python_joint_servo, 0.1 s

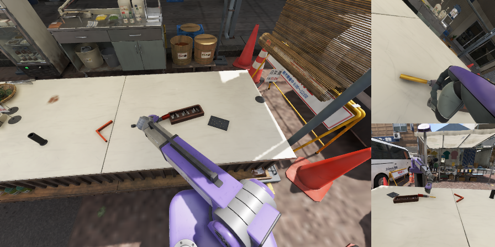R joints -37 72 146 -40 -50 63, 651 343 799, 5 -9 -99, 99 -12 6, 0, tips 18 43 103, 20 54 102, 7 33 75, -8 29 67, -17 30 60. Torso joints 683. Base. Head -5 54. Camera 29 166 1653, 59 -5 -81, -9 -100 0
arm.servo_j([-0.645, 1.263, 0.146, -0.706, -0.878, 1.094])
arm.gripper.move(0.000)
arm.move_thumb(0.018, 0.043, 0.103)
arm.move_index(0.020, 0.054, 0.102)
arm.move_middle(0.007, 0.033, 0.075)
arm.move_ring(-0.008, 0.029, 0.067)
arm.move_little(-0.017, 0.030, 0.060)
torso.move(0.683)
base.move(0.000, 0.000, 0.000)
head.move(-0.088, 0.942)

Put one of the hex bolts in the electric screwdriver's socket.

arm.servo_j([-0.682, 1.256, 0.168, -0.649, -0.776, 0.946])
arm.move_thumb(0.018, 0.044, 0.102)
arm.move_index(0.020, 0.051, 0.100)
arm.move_ring(-0.009, 0.030, 0.066)
arm.move_little(-0.016, 0.031, 0.060)
